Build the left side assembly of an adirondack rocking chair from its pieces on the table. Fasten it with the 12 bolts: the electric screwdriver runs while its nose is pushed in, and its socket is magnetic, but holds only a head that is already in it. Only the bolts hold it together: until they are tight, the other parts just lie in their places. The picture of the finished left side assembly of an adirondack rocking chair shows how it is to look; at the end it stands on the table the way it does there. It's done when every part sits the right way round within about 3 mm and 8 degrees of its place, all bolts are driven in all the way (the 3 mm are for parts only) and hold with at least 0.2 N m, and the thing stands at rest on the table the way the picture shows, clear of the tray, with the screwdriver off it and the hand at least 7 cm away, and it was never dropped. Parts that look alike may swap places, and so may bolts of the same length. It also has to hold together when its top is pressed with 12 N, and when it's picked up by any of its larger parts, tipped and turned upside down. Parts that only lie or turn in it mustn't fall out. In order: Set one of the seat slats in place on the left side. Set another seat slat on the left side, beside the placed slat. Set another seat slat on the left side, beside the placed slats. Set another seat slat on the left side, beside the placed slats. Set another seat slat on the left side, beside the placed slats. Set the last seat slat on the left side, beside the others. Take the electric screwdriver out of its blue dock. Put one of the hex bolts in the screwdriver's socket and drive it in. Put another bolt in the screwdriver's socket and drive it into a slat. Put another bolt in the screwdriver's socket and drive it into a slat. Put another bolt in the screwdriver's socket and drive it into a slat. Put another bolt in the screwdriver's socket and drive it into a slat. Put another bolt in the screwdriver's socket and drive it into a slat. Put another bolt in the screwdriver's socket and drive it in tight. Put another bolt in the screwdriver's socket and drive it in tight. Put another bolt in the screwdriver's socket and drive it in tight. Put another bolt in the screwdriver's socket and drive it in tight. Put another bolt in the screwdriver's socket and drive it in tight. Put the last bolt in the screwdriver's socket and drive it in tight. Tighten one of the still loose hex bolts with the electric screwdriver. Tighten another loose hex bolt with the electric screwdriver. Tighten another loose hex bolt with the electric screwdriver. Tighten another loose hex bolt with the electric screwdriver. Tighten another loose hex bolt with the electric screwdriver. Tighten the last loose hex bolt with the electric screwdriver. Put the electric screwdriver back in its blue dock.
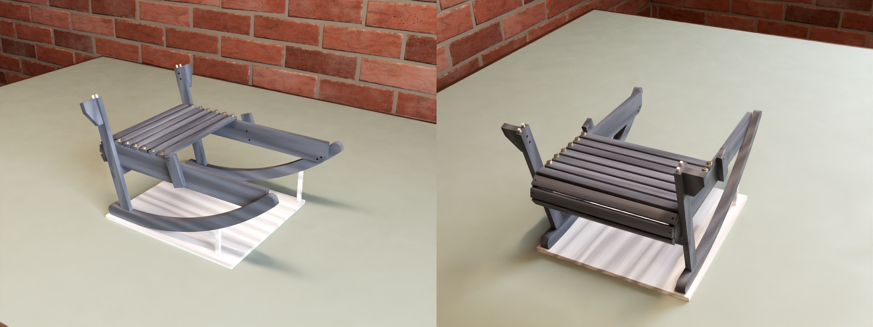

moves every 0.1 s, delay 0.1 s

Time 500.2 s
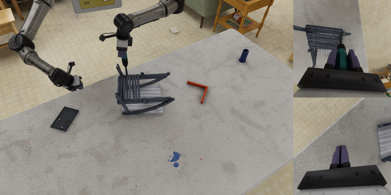C550 R404744479534582546594470485002e327695511 L466695488484599502502499600030e537649539

R514490505522520511500
R514491503520518510500
R512493502516515509500
R508496502512510507500
R505498501508506504500
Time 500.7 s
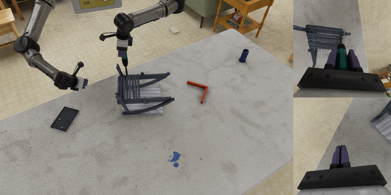C550 R410739481537570561587496451002e334696508 L466694488484599502502499600030e537649539

R502499500504503502500
hold
hold
R500500500500500500500
hold
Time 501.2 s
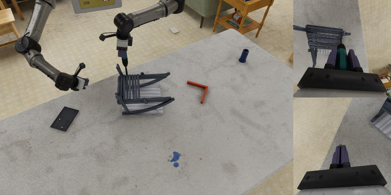C550 R411739481537568563586500449002e335696508 L466694488484599502502499600030e537649539

hold
hold
hold
hold
hold
hold
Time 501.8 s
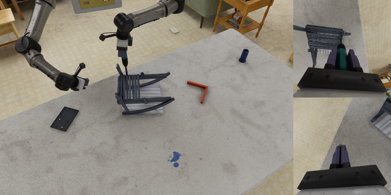C550 R411739481537568563586500449002e335696508 L466694488484599502502499600030e537649539

hold
hold
L500503500
L500505500
L500506500
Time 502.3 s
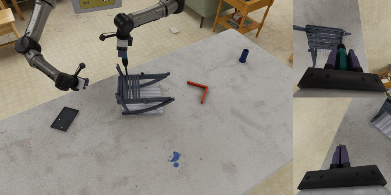C550 R411739481537568563586500449002e335696508 L466695488484599502502499600030e537650539

hold
L499505500
hold
hold
L500504500
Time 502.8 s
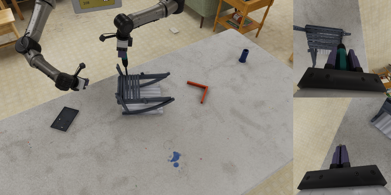C550 R411739481537568563586500449002e335696508 L466695488484599502502499600030e537650539

hold
hold
hold
L500504500
L500503500
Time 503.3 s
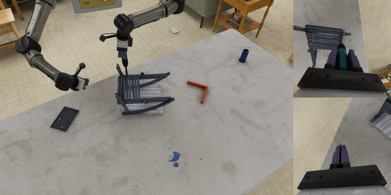C550 R411739481537568563586500449002e335696508 L466695488484599502502499600030e537650539

L500499500
L500498500
hold
hold
hold
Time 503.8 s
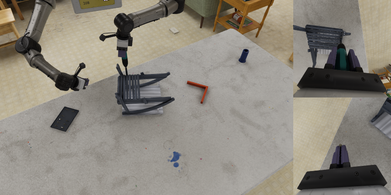C550 R411739481537568563586500449002e335696508 L466695488484599501502499600030e537650539

hold
hold
hold
hold
hold
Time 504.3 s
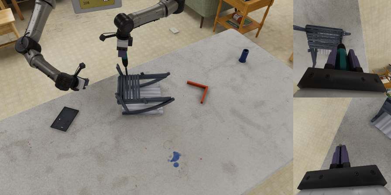C550 R411739481537568563586500449002e335696508 L466695488484599501502499600030e537650539

hold
hold
hold
hold
hold
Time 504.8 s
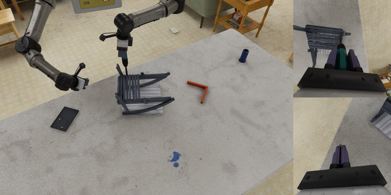C550 R411739481537568563586500449002e335696508 L466695488484599501502499600030e537650539

hold
hold
hold
hold
hold
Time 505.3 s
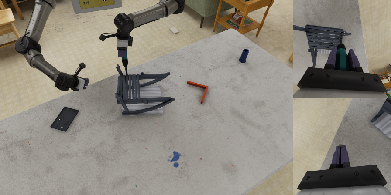C550 R411739481537568563586500449002e335696508 L466695488484599501502499600030e537650539

hold
hold
hold
hold
hold
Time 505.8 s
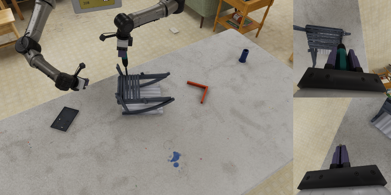C550 R411739481537568563586500449002e335696508 L466695488484599501502499600030e537650539

hold
hold
hold
hold
hold
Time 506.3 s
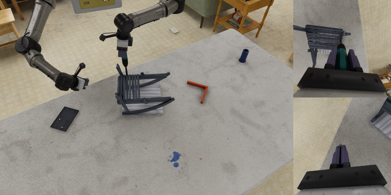C550 R411739481537568563586500449002e335696508 L466695488484599501502499600030e537650539

hold
hold
hold
hold
hold
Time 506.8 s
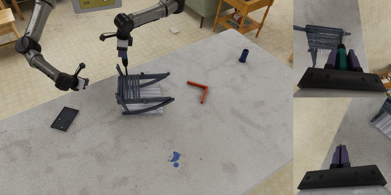C550 R411739481537568563586500449002e335696508 L466695488484599501502499600030e537650539

hold
hold
hold
hold
hold
hold
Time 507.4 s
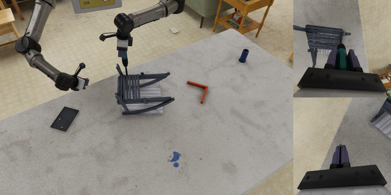C550 R411739481537568563586500449002e335696508 L466695488484599501502499600030e537650539

hold
hold
L500501501499500500500
L501500503497500501500
L503500505495500502500
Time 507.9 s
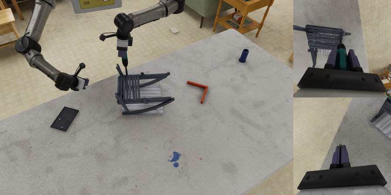C550 R411739481537568563586500449002e335696508 L466695488484599501502500600030e537650539

L505500508493500504500
L505501510491500504500
L505501511491500504500
L506502511491500504500
L506503511491500504500
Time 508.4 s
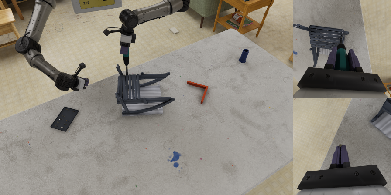C550 R411739481537568563586500449002e335696508 L469695494476596485501515599030e547652548

L505503510491501504500
L505503510491500504500
L505503511491500504500
L505504511490500504500
L506505511490500504500
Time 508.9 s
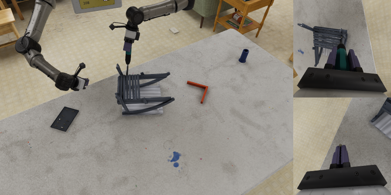C550 R411739481537568563586500449002e335696508 L472696500469591471500530595030e554655556

L506505510491500504500
L505506509492500504500
L504505508493500503500
L503504506494500503500
L502502502
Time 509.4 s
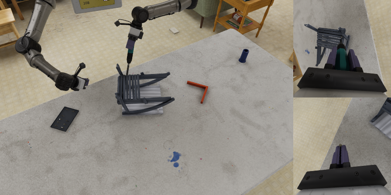C550 R411739482537568563586500449002e335696508 L475699506462582457496546589030e561660569

L501500500499500500500
L499497501
L498495504499500500500
L494493508
L491493510
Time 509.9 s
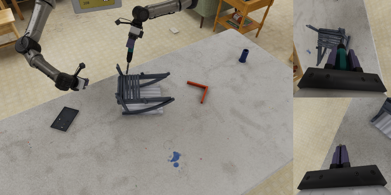C550 R411739481537568563586500449002e335696508 L474697508462581456496546588030e562660570

L490494509e498496495
Re499497498 L492496507
L495497504
L498498502
hold
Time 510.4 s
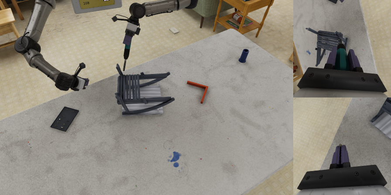C550 R411739481537568563586500449002e335695507 L470695511462581456497546588030e561659568

L501500500
hold
hold
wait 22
L500495500
L500490500
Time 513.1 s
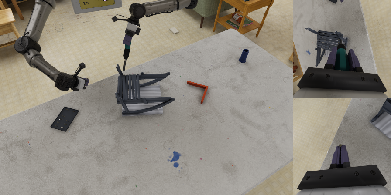C550 R411739481537568563586500449002e335695507 L470696512462581456496546589030e561659568

L499482499
L496475498500502499500
L488468495499505498500
L480465492499508496500
L470469490499512494500e478475466
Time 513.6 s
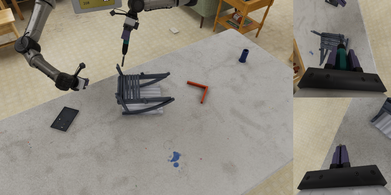C550 R411739482537568563586500449002e335695507 L467683510462582458502547588030e557651561

Re500500500 L462478488499516493500
L457488488498518492500e465484460
Re499503500 L456496491498518492500
L455501493498518492500
L453510494498519491500
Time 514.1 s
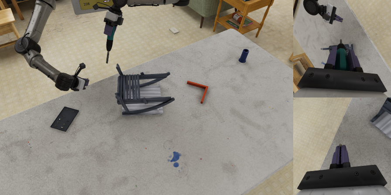C550 R411739482537568563586500449002e335695507 L445675505463587468536545582030e538642540

L456520496498518492500
L462524497498515493500
L471527497498511494500
L477527497498508496500
L485522497499505498500
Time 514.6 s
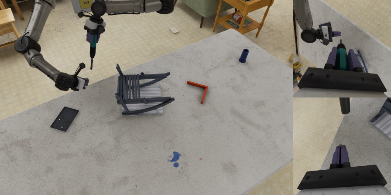C550 R411739482537568563586500449002e335695507 L425686503467591475562541567030e521645529

L493514497500503499500
L498506498
hold
hold
L500499500
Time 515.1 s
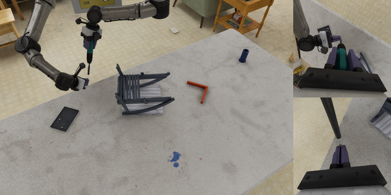C550 R411739481537568563586500449002e335695507 L420693502468592477566540564030e516649526

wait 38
L500500499
L499502499
L498504498
L497507497
L497508496
L497508496
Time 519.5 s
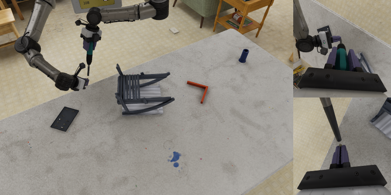C550 R411739481537568563586500449002e335695507 L419696501468592477566540564030e515651526

R500499499 L498506497
L499504499
hold
L499500500
L499500499
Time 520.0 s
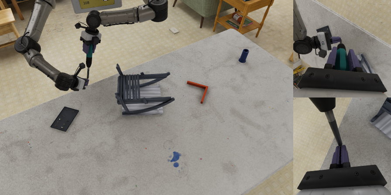C550 R411739481537569563586500449002e335695507 L419699500468592476566540564030e514652525

hold
hold
L501500500
hold
L500500501
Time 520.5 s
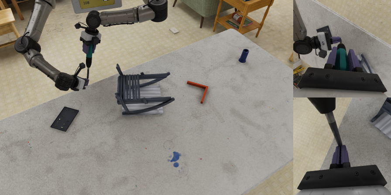C550 R411739481537568563586500449002e335695507 L419699500467591476566540563030e514653525

hold
hold
L500499500
R500500500
hold
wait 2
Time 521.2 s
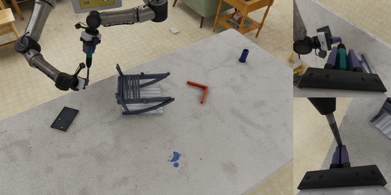C550 R411739482537568563586500449002e335695507 L419699500468592476566540564030e514653525

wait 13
R500500500500500500514
hold
hold
hold
hold
L500499499
hold
hold
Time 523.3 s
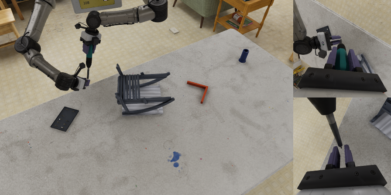C550 R411739482537568563586500449016e335695507 L418699500468592477566540564030e514653525

hold
hold
hold
hold
hold
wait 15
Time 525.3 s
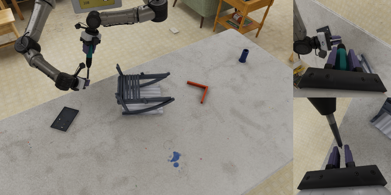C550 R411739482537568563586500449016e335695507 L418699500468592477566540564030e514653525

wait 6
R499500499 L500498500
R498499497 L501497501
R496497493 L502494501
R494495489499498500497 L504492501500499500500
R491496485496494499500 L509490499501496499500
R488497482493490498500 L515489496503494499500
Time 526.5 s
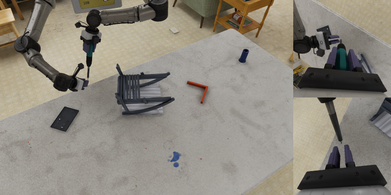C550 R409737478536569563587499451016e336693506 L420697500468592477565539565030e515651526

R486500479489485497500 L523489491504491498500
R484504477486480496500 L530490487506487497500
R483507477484476495497 L535491485508484497500
R482510478482474495500 L537491484508483498500
R483510478481473495500 L538490485508483498500
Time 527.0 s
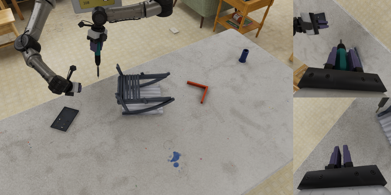C550 R401739467523580556597486481010e339689503 L433692495476595481553529580030e522647529

R484510479482474495500 L538489487509484498500
R485509479483475495500 L539487488510483499500e517489511
R485510479483475495500 L542485489510482499500
R485510478482474494503 L542488491509482499500
R485510478482473494500 L538493494509484500500
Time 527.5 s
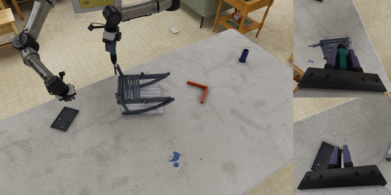C550 R391745454508595531589479540010e337686502 L457685487484598493521510597030e534642536

R485510478481473495500 L530498497507487501500
R485511478481473494500e485497504 L523503498505491501500
R487512480483476495503 L514506499503495500500
R488514483486480496497 L506507500
R492516487489484497500 L502505500501499500500
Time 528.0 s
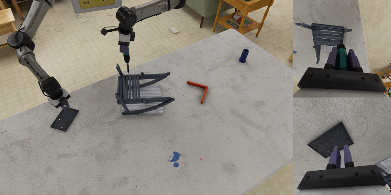C550 R384751442509600502557493582013e330686505 L470686486483599501502500600030e539644540

R494515490492489497500
R497513494495493498500
R499511497
R501507499499499500500
R500503500
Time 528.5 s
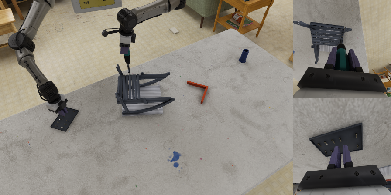C550 R382758439513599494543500590010e331689506 L470688486483599501502499600030e539645540

hold
R499500500500500500503
hold
hold
R501500499500500500497
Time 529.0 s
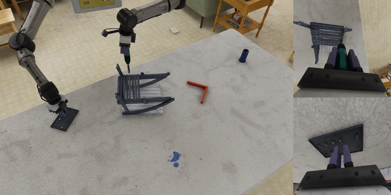C550 R382759439513599493543501590013e330689506 L470688486483599501502499600030e539645540

hold
hold
hold
hold
hold
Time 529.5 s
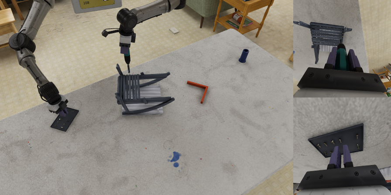C550 R382759439513599493543501590010e331689506 L470688486483599501502499600030e539645540

R500500500
hold
hold
R500500500500500500503
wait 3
R500500500500500500503
R500500500500500500497
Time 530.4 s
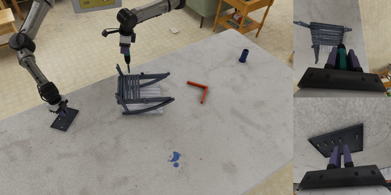C550 R382759439513599493543501591013e331689506 L470688486483599501502499600030e539645540

hold
hold
hold
hold
hold
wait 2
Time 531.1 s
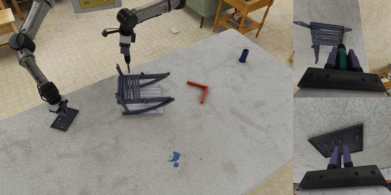C550 R382759439513599493543501591010e331689506 L470688486483599501502499600030e539645540

R500499499500500500503
hold
R500500500
hold
R500500500500500500497
hold
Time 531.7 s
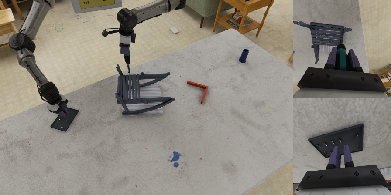C550 R382759439513599493543500591013e331689506 L470688486483599501502499600030e539645540

R500501499 L500500500
R500503500 L500501501
R501505500500499500500 L501503503
R501508500500498500500 L501505505
R502510499500498500500 L500506505
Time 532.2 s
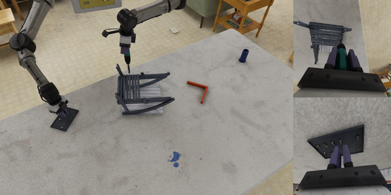C550 R382761439513599494541500591010e332690506 L470689487483599501502499600030e539645541

R502510499500498500503 L500506503
R501508499 L500505502
R499506500 L500503501
R500504500 L500501500
R500502500500500500497 L500500500
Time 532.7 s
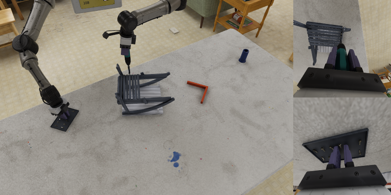C550 R382765439513599494540500592013e334692506 L470692488483599501502499600030e540647541

L501500500
R500501500
L500499500
hold
hold
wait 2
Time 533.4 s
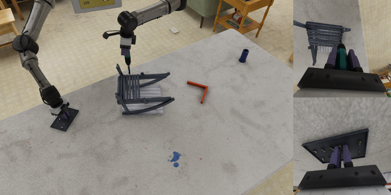C550 R382765439513599494540500592010e334692506 L470692489483599501502499600030e540647541

R500501499500500500503
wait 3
R500501500500500500497
R501501501500500500497
hold
hold
